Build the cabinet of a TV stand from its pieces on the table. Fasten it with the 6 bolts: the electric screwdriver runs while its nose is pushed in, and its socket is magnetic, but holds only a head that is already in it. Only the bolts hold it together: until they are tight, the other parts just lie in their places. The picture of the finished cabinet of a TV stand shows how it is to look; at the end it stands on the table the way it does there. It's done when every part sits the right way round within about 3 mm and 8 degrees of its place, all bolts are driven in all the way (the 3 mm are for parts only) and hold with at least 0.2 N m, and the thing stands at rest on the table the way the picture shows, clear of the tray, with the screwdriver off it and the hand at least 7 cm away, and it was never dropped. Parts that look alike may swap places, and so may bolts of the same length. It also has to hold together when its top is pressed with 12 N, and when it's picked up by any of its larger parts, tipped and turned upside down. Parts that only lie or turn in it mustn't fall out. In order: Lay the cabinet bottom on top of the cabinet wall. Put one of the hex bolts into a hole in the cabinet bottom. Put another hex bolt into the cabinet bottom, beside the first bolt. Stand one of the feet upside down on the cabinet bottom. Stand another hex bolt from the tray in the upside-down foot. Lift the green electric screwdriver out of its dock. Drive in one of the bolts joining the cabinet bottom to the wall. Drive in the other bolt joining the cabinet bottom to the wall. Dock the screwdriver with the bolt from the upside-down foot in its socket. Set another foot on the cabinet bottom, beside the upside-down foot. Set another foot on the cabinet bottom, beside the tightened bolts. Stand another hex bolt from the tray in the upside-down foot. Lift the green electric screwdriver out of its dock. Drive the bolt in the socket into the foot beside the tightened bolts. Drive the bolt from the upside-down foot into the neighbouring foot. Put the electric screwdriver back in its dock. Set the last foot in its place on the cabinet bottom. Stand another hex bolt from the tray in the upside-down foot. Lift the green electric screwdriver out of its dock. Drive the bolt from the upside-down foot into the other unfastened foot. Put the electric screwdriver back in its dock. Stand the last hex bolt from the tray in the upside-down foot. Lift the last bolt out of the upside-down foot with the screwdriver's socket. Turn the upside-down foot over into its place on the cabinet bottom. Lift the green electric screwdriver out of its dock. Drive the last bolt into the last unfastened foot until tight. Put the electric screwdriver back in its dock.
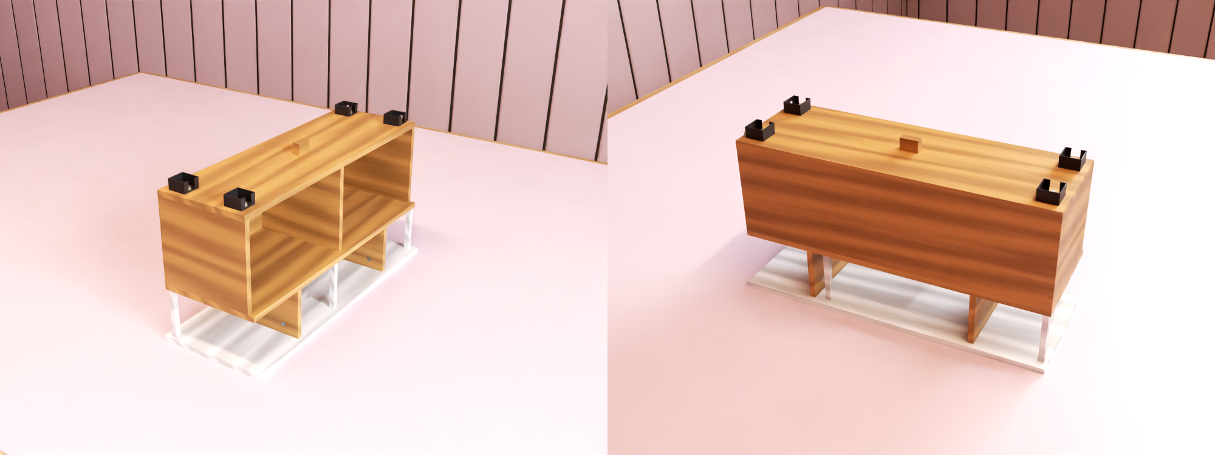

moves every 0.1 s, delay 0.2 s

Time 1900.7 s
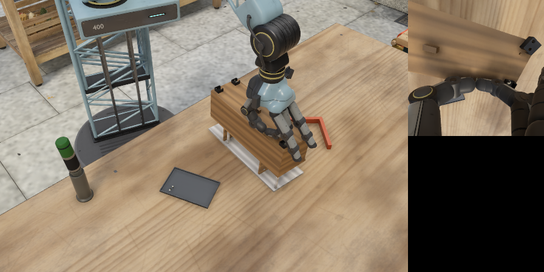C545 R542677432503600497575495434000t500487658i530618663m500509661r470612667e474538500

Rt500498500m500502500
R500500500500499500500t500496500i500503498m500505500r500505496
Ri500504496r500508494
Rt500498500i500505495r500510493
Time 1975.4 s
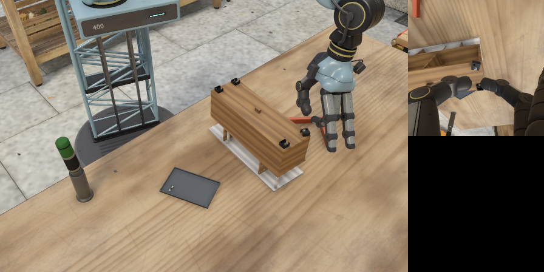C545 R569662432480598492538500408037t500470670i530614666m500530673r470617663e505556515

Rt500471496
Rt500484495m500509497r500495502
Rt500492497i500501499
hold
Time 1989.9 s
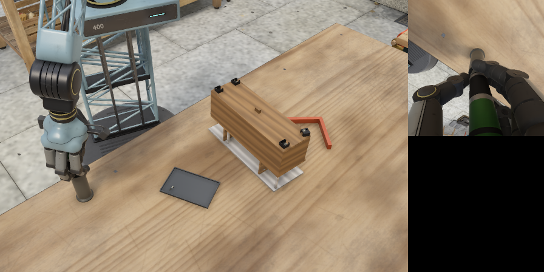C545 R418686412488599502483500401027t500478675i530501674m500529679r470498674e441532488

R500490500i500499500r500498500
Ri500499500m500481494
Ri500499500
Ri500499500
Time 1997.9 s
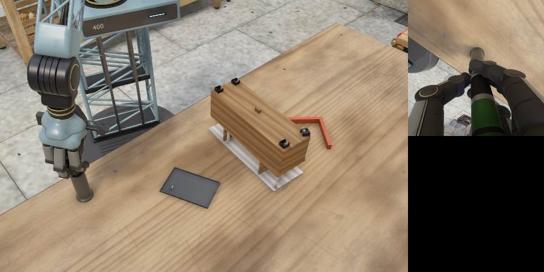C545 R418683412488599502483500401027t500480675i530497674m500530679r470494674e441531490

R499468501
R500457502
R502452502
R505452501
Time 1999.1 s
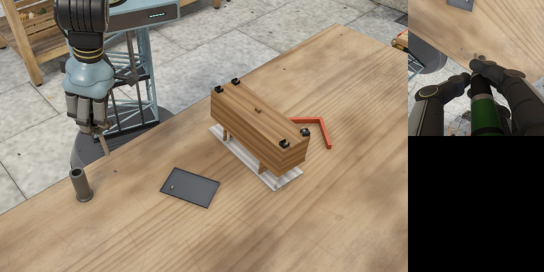C545 R443649417487599501478498402027t500480675i530497674m500530679r470494674e447516513

R552493510499505500500
R552494510499505501500t500514495i500499500r500499500
R552495510499505501500m500476492
R552495510499505500500
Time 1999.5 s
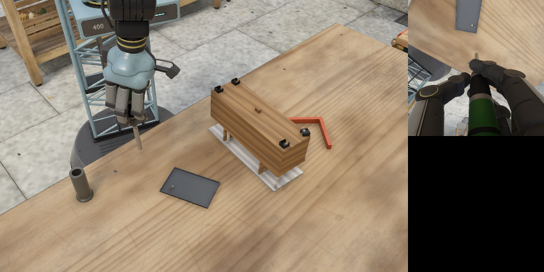C545 R465646421487599501471497404027t500479676i530497674m500529679r470494674e456517517

R551495510499506500500
R550495510499506500500
R551495510499505500500
R552495510499505500500
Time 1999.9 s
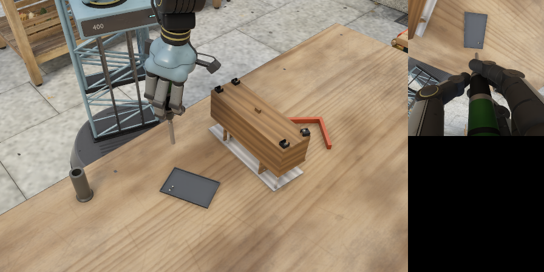C545 R486644424486599500463495407027t500479676i530496674m500529679r470493674e465519520

R551494510499505501500
R551493510499505501500
R551494509499505500500
R551494509499505500500
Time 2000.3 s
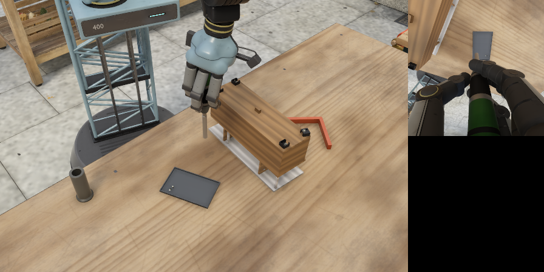C545 R507642428484599500457493410027t500479676i530496674m500529679r470493674e474523523

R551495510499505500500
R553495511499505500500
R552495511499505500500
R551494510499504500500
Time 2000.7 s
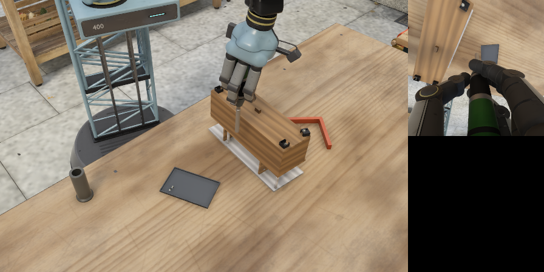C545 R529640432484599500450492414027t500479676i530496674m500529679r470493674e483528524

R550495509499503500500
R550496508499502500500
R543499507
R532501506
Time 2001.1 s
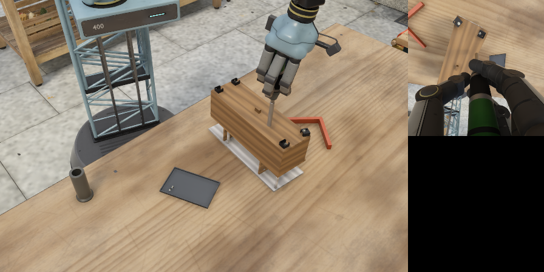C545 R549639436483599499446490416027t500479676i530496674m500529679r470493674e493536524

R516504503
R505506501
R500506499
hold
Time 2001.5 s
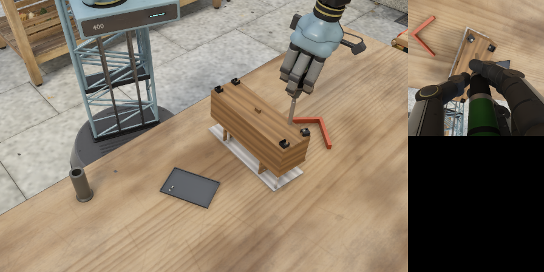C545 R559641437483599499446490416027t500479676i530496674m500529679r470493674e498541523

hold
hold
hold
R500498500500501500500
hold
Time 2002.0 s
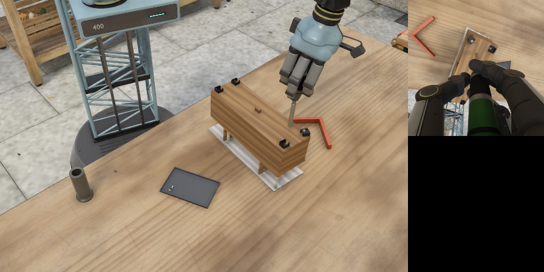C545 R558641437483599499446490416027t500479676i530496674m500529679r470493674e498541523

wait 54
R499500500
R499502500
R499505500
R500507500
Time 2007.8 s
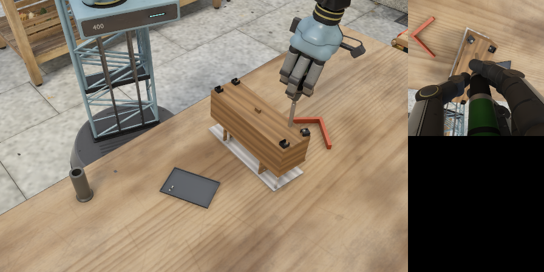C545 R558641437483599499445490417027t500479676i530496674m500529679r470493674e498541523

R500508500e504504502
R500507500
R500505501
R499504500
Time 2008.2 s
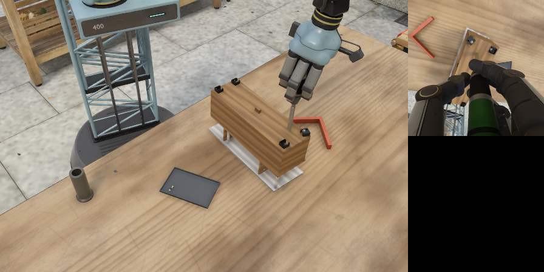C545 R558645437483599499445490417027t500479676i530496674m500529679r470493674e499543523

R499502500
hold
hold
hold
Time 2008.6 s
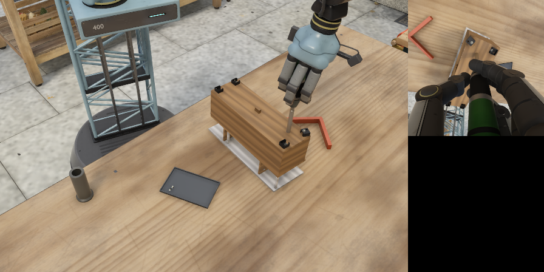C545 R558647437483599499445490417027t500479676i530496674m500529679r470493674e499543523

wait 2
Rm500478493
R499500500t500510496i500502501m500482494r500503501
Rt500507498i500504502m500484496r500504502
R500501499501500500500t500504499i500505503m500486497r500505503
R500503498502500500500i500505502m500488497r500505502
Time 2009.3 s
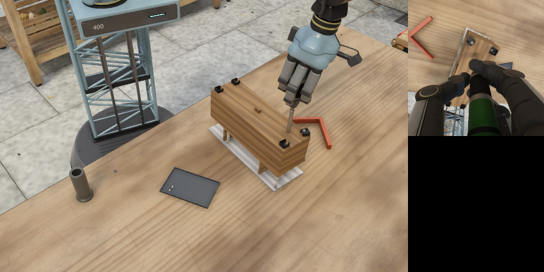C545 R558647437483599499445490417027t500479676i530497675m500529679r470495675e499543523

R500504496503500500500t500503499i500504502m500489498
R499505496504500500500i500503501m500490498r500503501
R499505495504500500500t500503499r500502501
R499506495504500500500m500491498r500502501
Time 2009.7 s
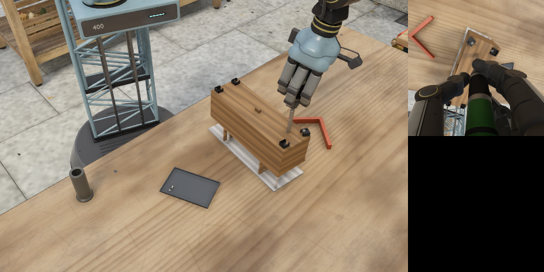C545 R558647436484599503445493417028t500477677i530502677m500528679r470499677e500545520

R500506496504500500500i500501501
R500507496504500500500m500492498
R500505497503500500500t500503499
R500505498i500501500m500494499
